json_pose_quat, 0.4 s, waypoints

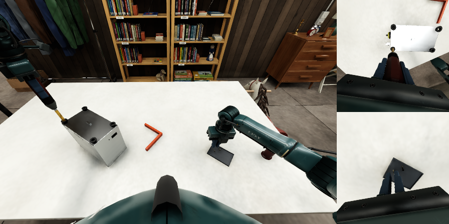R 475 -241 49, 0 0 -100, 6 -100 0, 9. L 505 452 350, 1 1 -100, -68 -73 -2, 34. Base. Camera 111 -1 618, 73 -1 -68, -1 -100 0
{"right": {"position": [0.475, -0.241, 0.049], "rotation": [0.002, -1.000, -0.030, 0.001], "gripper": 0.009}, "left": {"position": [0.505, 0.452, 0.350], "rotation": [0.008, -0.931, 0.364, -0.001], "gripper": 0.034}, "base": [0.000, 0.000, 0.000]}

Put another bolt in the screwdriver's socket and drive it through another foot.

{"right": {"gripper": 0.010}, "left": {"position": [0.505, 0.452, 0.363], "rotation": [0.005, -0.931, 0.365, -0.001], "gripper": 0.000}}
